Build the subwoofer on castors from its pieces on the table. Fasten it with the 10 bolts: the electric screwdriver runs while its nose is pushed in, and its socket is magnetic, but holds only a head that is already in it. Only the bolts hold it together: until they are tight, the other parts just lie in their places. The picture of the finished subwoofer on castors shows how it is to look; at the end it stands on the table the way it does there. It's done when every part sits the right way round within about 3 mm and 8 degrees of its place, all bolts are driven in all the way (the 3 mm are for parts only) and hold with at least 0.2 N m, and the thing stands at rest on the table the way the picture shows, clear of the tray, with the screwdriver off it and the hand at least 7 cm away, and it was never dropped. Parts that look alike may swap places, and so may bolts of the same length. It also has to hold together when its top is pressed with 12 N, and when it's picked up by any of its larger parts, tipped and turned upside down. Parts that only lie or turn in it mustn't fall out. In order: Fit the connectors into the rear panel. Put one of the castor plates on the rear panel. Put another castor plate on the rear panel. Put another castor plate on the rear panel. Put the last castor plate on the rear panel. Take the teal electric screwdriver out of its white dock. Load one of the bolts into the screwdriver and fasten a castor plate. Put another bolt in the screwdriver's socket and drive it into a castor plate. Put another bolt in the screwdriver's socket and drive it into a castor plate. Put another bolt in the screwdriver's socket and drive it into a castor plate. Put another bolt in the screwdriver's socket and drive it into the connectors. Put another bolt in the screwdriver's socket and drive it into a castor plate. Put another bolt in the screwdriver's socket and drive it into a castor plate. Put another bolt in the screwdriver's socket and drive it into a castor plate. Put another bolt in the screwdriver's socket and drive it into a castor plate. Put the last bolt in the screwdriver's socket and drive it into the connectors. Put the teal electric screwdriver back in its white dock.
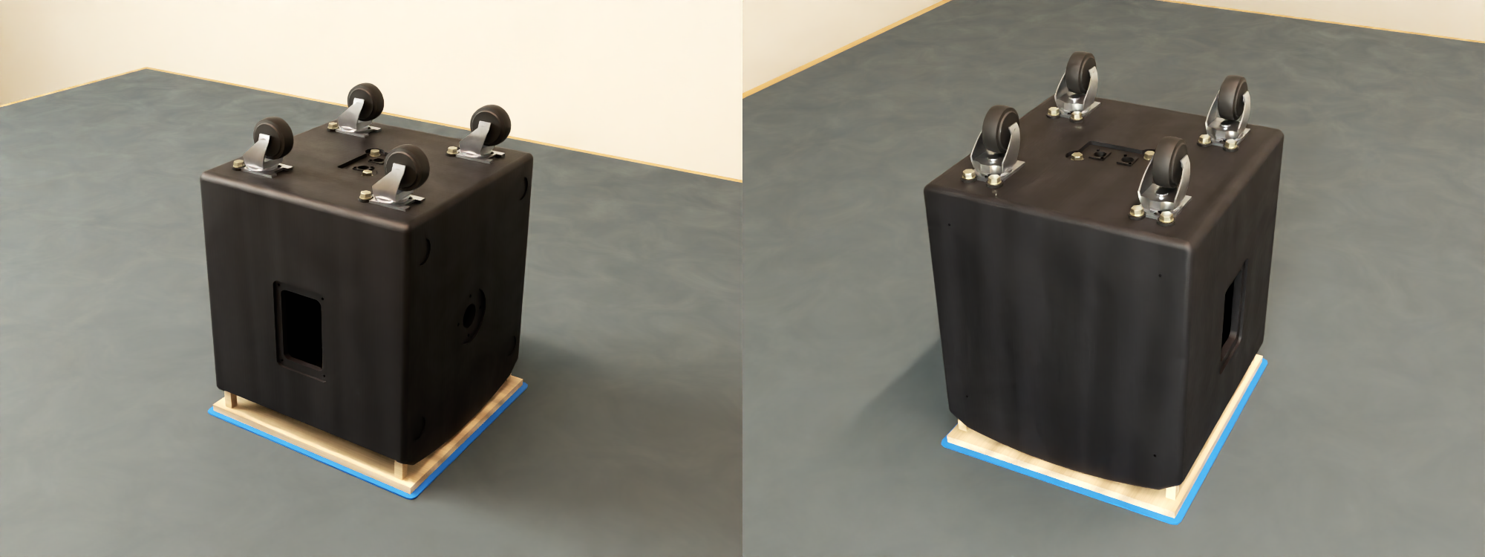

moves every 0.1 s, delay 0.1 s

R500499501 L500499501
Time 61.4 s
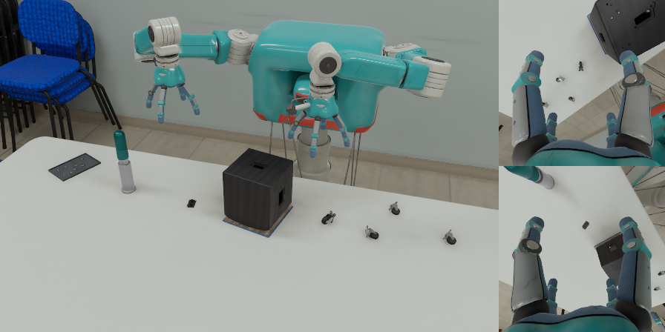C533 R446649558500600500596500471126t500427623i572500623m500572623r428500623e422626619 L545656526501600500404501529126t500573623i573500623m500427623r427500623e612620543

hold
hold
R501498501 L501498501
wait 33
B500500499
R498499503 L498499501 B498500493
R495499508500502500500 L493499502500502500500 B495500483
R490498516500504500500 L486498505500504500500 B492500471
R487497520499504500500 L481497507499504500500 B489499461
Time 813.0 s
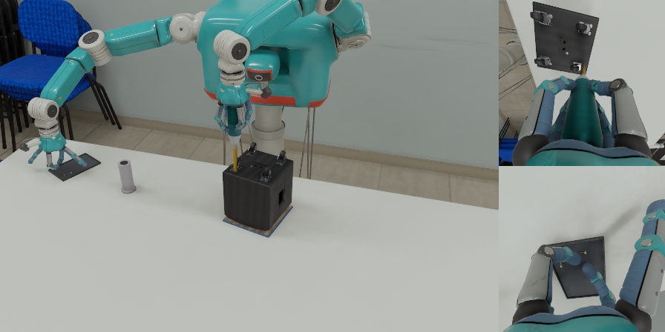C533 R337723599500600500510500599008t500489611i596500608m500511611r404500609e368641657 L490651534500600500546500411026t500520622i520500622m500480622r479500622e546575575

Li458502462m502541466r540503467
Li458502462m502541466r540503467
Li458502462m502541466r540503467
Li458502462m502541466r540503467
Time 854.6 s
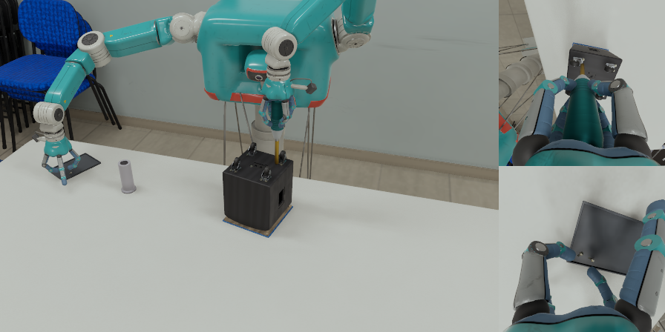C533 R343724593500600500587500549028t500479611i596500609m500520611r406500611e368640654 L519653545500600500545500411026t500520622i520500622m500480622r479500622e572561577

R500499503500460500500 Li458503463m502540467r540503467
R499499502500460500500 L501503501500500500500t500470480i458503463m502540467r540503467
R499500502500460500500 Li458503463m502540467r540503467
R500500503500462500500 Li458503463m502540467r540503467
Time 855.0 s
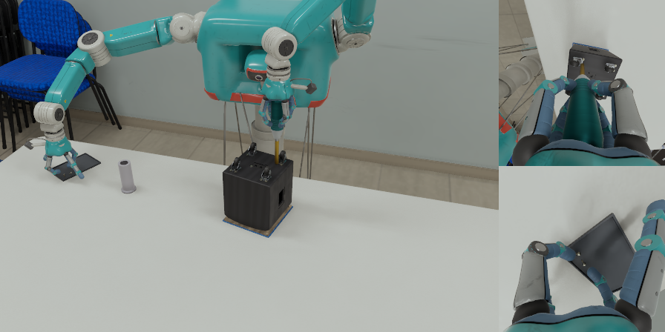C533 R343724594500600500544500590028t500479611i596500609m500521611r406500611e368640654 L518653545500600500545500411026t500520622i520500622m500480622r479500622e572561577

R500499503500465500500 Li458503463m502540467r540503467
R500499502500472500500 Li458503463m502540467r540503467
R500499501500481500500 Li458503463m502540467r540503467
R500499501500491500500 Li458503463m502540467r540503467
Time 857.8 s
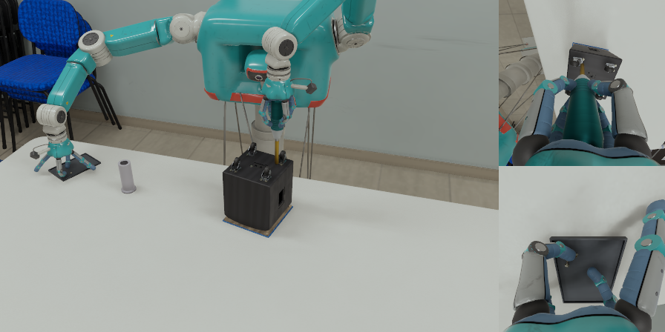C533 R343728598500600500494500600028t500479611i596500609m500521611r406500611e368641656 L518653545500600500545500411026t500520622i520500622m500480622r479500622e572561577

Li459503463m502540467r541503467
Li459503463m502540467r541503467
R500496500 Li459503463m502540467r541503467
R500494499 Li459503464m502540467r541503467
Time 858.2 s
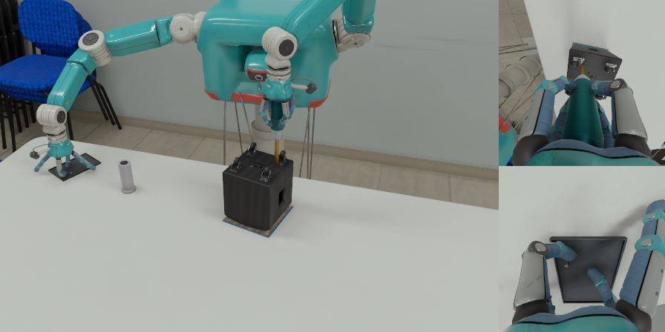C533 R343728598500600500494500600028t500479611i596500609m500521611r406500611e368641656 L518653545500600500545500411026t500520622i520500622m500480622r479500622e572561577

R500490498 Li459503464m502540467r541503467
R501487498 Li459503464m502540467r541503467
R501488499 Li459503464m502540467r541503467
R501491499 Li459503464m502540467r541503467
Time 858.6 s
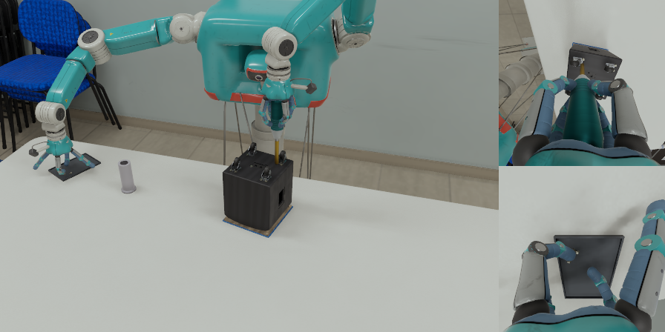C533 R343724597500600500494500600028t500479611i596500609m500521611r406500611e368638657 L518653545500600500545500411026t500520622i520500622m500480622r479500622e572561577

R500494499 Li459503464m502540467r541503467
Li459503464m502540467r541503467
Li459503464m502540467r541503467
Li459503464m502540467r541503467
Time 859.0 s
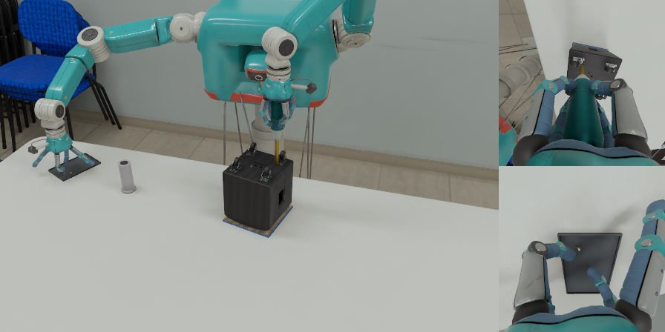C533 R343723597500600500494500600028t500479611i596500609m500521611r406500611e368637657 L518653545500600500545500411026t500520622i520500622m500480622r479500622e572561577

Li459503464m502540467r541503467
Li459503464m502540467r541503467
Li459503464m502540467r541503467
Li459503464m502540467r541503467
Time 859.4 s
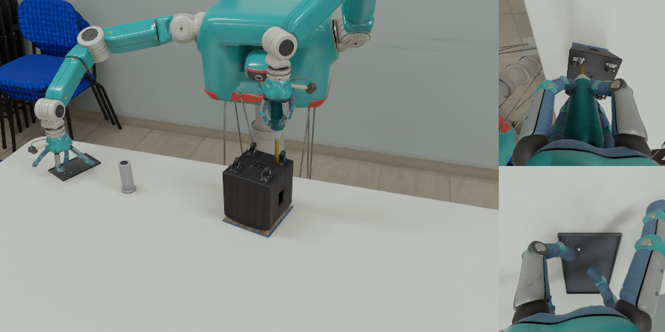C533 R343723597500600500494500600028t500479611i596500609m500521611r406500611e368638657 L518653545500600500545500411026t500520622i520500622m500480622r479500622e572561577

Li459503464m502540467r541503467
Li459503464m502540467r541503467
Li459503464m502540467r541503467
Li459503464m502540467r541503467
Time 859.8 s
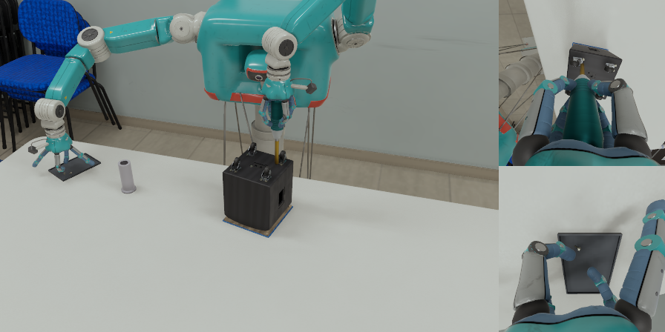C533 R343723597500600500494500600028t500479611i596500609m500521611r406500611e368638657 L518653545500600500545500411026t500520622i520500622m500480622r479500622e572561577

Li459503464m502540467r541503467
Li459503464m502540467r541503467
Li459503464m502540467r541503467
Li459503464m502540467r541503467
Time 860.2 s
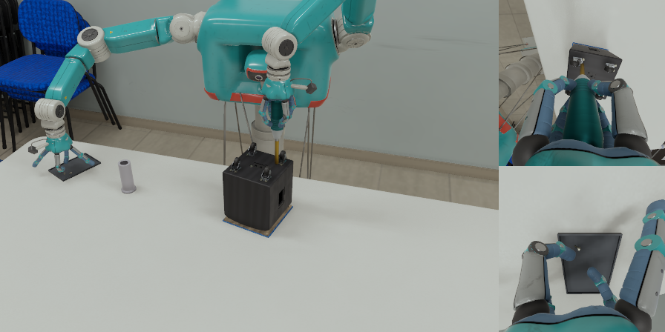C533 R343723597500600500494500600028t500479611i596500609m500521611r406500611e368638657 L518653545500600500545500411026t500520622i520500622m500480622r479500622e572561577

Li459503464m502540467r541503467
Li459503464m502540467r541503467
Li459503464m502540467r541503467
Li459503464m502540467r541503467
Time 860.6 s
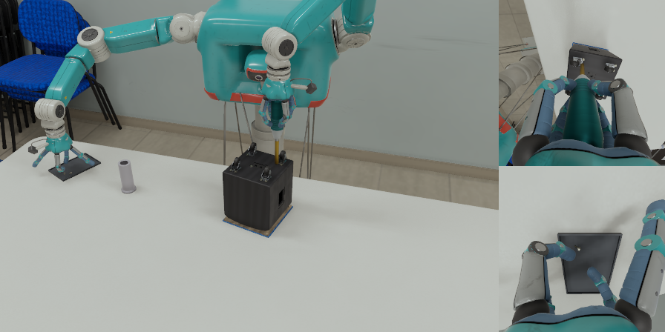C533 R343723597500600500494500600028t500479611i596500609m500521611r406500611e368638657 L518653545500600500545500411026t500520622i520500622m500480622r479500622e572561577

R500498500500502500500t500506500m500495500 Li459503464m502540467r541503467
R500498500500508500500 Li459503464m502540467r541503467
R499498499500516500500t500505500 Li459503464m502540467r541503467
R499498499500526500500t500504500m500495500r498500498 Li459503464m502540467r541503467
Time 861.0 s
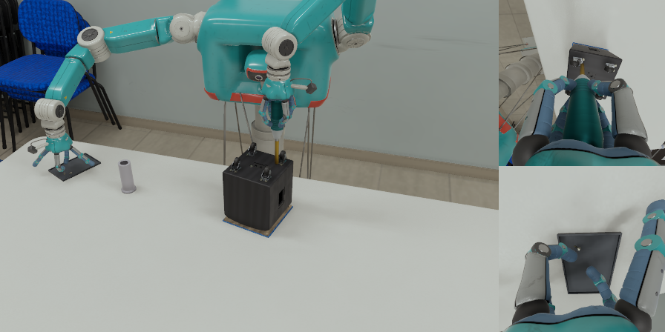C533 R343723597500600500506500600018t500485611i596500609m500516611r406500611e368638657 L518653545500600500545500411026t500520622i520500622m500480622r479500622e572561577

R500499498500534500500t500500499m500498499 Li459503464m502540467r541503467
R500499498500538500500t500503498i498500502m500494497r499500499 Li459503464m502540467r541503467
R500499498500539500500t500506496i495500504m500491494r501500501 Li459503464m502540467r541503467
R500499498500539500500t500507496i495500504m500489494r504500503 Li459503464m502540467r541503467
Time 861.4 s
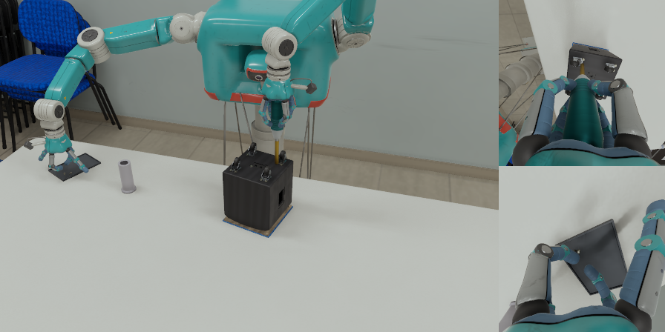C533 R342723596500600500551500586012t500487610i595500609m500512609r407500612e368638656 L518653545500600500545500411026t500520622i520500622m500480622r479500622e572561577

R500499498500540500500t500505497i495500504r505500504 Li459503464m502540467r541503467
R500498498500540500500t500497504i504500497m500505505r499500499 Li459503464m502540467r541503467
R500498498500539500500r494500495 Li459503464m502540467r541503466
R500498498500540500500r496500497 Li459503464m502540467r541503466
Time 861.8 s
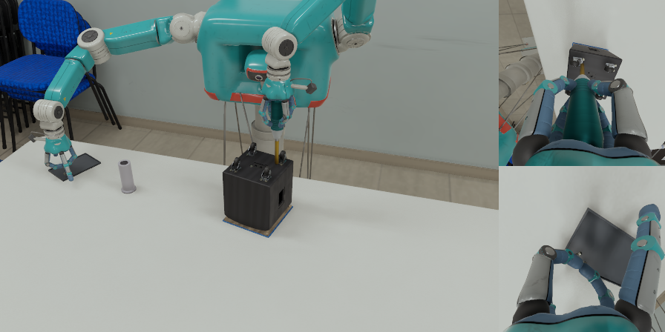C533 R342723595500600500590500543003t500491609i594500611m500507608r410500614e368639655 L518653545500600500545500411026t500520622i520500622m500480622r479500622e572561577

R500499498500540500500t500498501r497500497 Li459503464m502540467r541503466
R499499498500538500500r497500497 Li459503464m502540467r541503466
R499499498500533500500r497500497 Li459503464m502540467r541503466
R499498499500524500500 Li459503464m502540467r541503466
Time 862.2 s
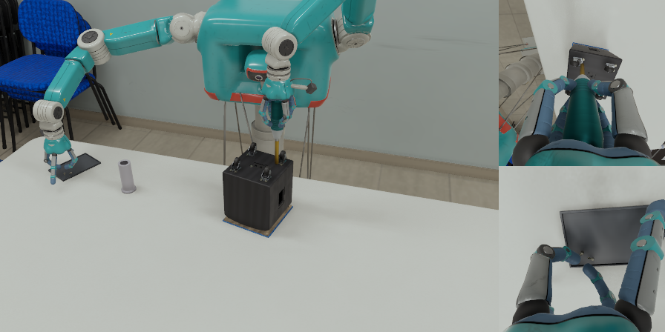C533 R342723594500600500599500487010t500488611i596500609m500512611r406500610e368639655 L518653545500600500545500411026t500520622i520500622m500480622r479500622e572561577

R500498500500515500500 Li459503464m502540467r541503466
Li459503464m502540467r541503466
R500499500 Li459503464m502540467r541503466
Li459503464m502540467r541503466
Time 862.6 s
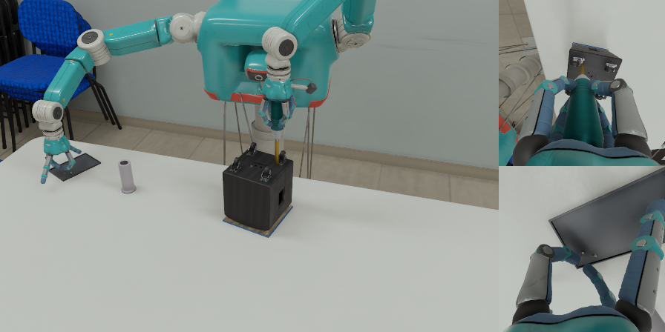C533 R342723594500600500595500468011t500488611i596500609m500512611r404500608e368639655 L518653545500600500545500411026t500520622i520500622m500480622r479500622e572561577

Li459503464m502540467r541503466
Li459503464m502540467r541503466
Lt500470479i459503464m502540467r541503466
Li459503464m502540467r541503466
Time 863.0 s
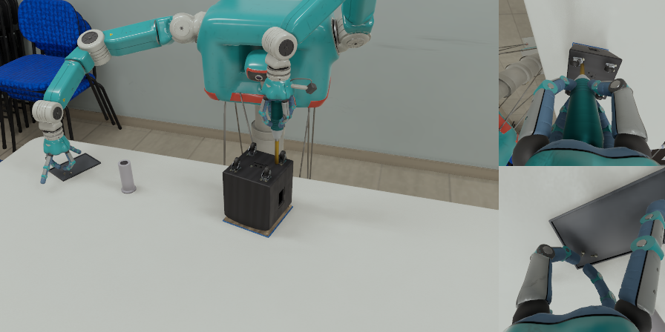C533 R342723594500600500595500469011t500488611i596500609m500512611r404500608e368639654 L518653545500600500545500411026t500520622i520500622m500480622r479500622e572561577

Li459503464m501540467r541503466
Li459503464m501540467r541503466
Li459503464m501540467r541503466
Lt500470480i459503464m501540467r541503466
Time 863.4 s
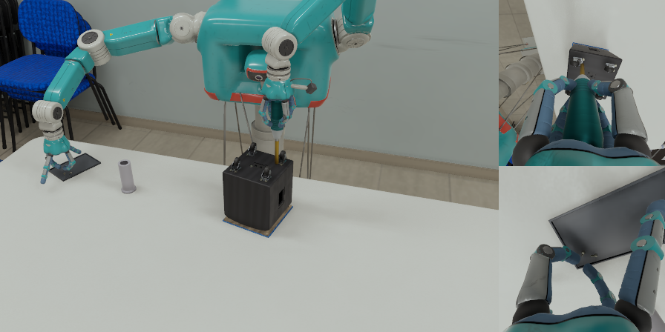C533 R342723594500600500595500469011t500488611i596500609m500512611r404500608e368639654 L518653545500600500545500411026t500520622i520500622m500480622r479500622e572561577

Li459503464m501540467r541503466
Li459503464m501540467r541503466
Li459503464m501540467r541503466
Lt500470479i459503464m501540467r541503466
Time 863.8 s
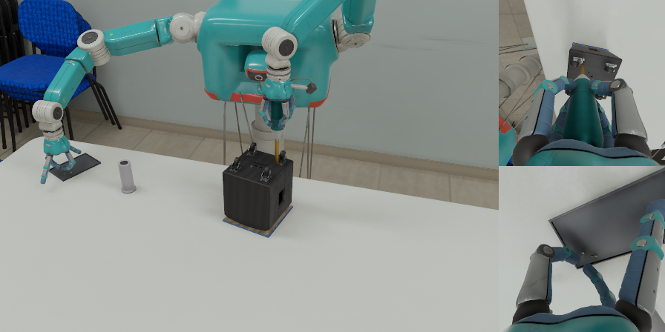C533 R342723594500600500595500469011t500488611i596500609m500512611r404500608e368639654 L518653545500600500545500411026t500520622i520500622m500480622r479500622e572561577

Li459503464m501540467r541503466
Li459503464m501540467r541503466
Li459503464m501540467r541503466
Li459503464m501540467r541503466
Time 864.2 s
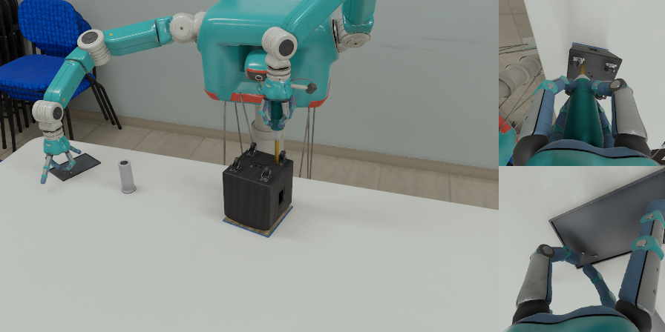C533 R342723594500600500595500469011t500488611i596500609m500512611r404500608e368639654 L518653545500600500545500411026t500520622i520500622m500480622r479500622e572561577

R500499500 Li459503464m501540467r541503466
R500501500500497500500 Li459503464m501540467r541503466
R500503500500493500500 Li459503464m501540467r541503466
R500504500500492500500 Li459503464m501540467r541503466
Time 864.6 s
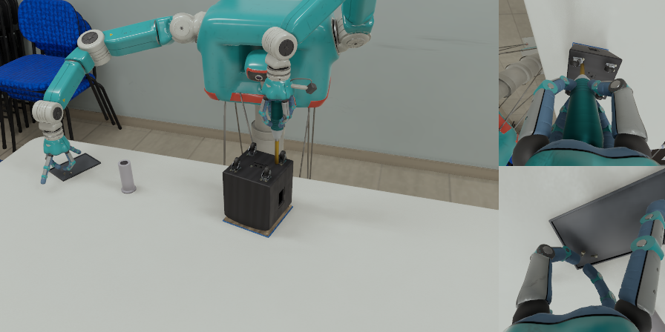C533 R342724594500600500596500472011t500488611i596500609m500512611r404500608e368640654 L518653545500600500545500411026t500520622i520500622m500480622r479500622e572561577

R500505499500492500500 Li459503464m501540467r541503466
R500505499500492501500 Li459503464m501540467r541503466
R501504499500493501500 Li459503464m501540467r541503466
R501504500 Li459503464m501540467r541503466
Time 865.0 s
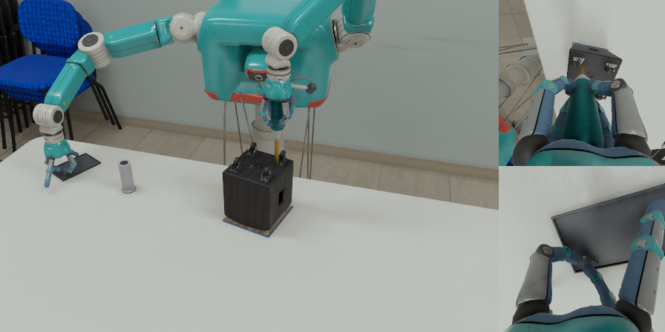C533 R342726593499600500599501483011t500488611i596500609m500512611r404500608e369642653 L518653545500600500545500411026t500520622i520500622m500480622r479500622e572561577

R500504500 Li459503464m501540467r541503466
R500504500 Li459503464m501540467r541503466
R500504500 Li459503465m501540467r541503466
R500504500 Li459503465m501540467r541503466
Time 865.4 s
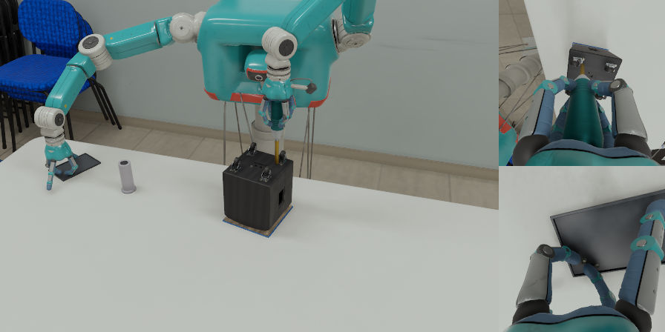C533 R342729593499600500599501485011t500488611i596500609m500512611r404500608e369644653 L518653545500600500545500411026t500520622i520500622m500480622r479500622e572561577

R500503500 Li459503465m501540467r541503466
R500499500 Li459503464m501540467r541503466
Rm500501501 Li459503464m501540467r541503466
Lt500470480i459503464m501540467r541503466
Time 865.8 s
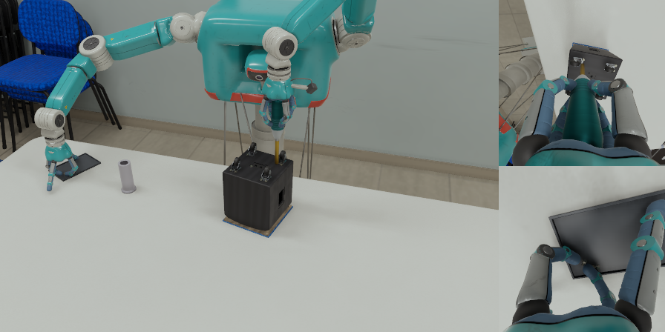C533 R342729593499600500599501485010t500488611i596500609m500512611r404500608e369644653 L518653545500600500545500411026t500520622i520500622m500480622r479500622e572561577

Li459503465m501540467r541503466
Li459503465m501540467r541503466
Li459503464m501540467r541503466
Rm500502501 Lt500470479i459503464m501540467r541503466
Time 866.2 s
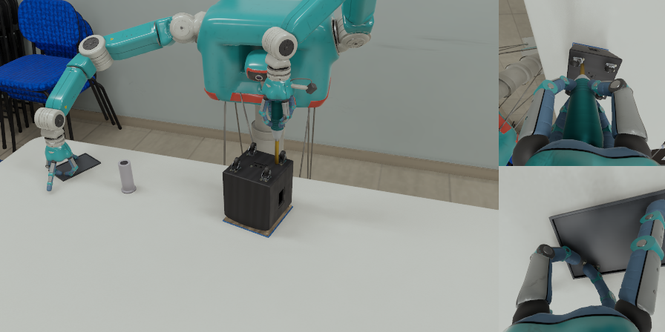C533 R342729593499600500599501485010t500488611i596500609m500512611r404500608e369644653 L519653545500600500545500411026t500520622i520500622m500480622r479500622e572561577

Li459503464m501540467r541503466
Li459503465m501540467r541503466
Li459503465m501540467r541503466
Li459503465m501540467r541503466
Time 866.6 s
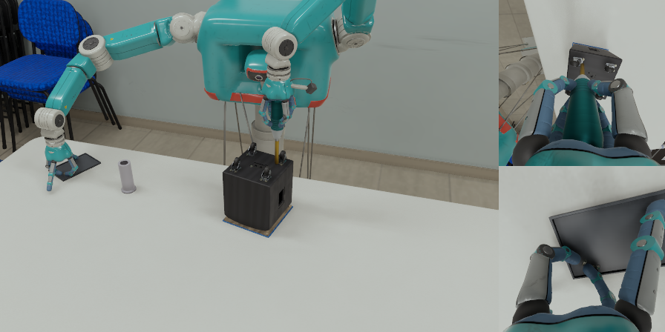C533 R342729593499600500599501485010t500488611i596500609m500512611r404500608e369644653 L518653545500600500545500411026t500520622i520500622m500480622r479500622e572561577

Li459503465m501540467r541503466
Li459503465m501540467r541503466
Li459503465m501540467r541503466
Rm500502501 Li459503465m501540467r541503466
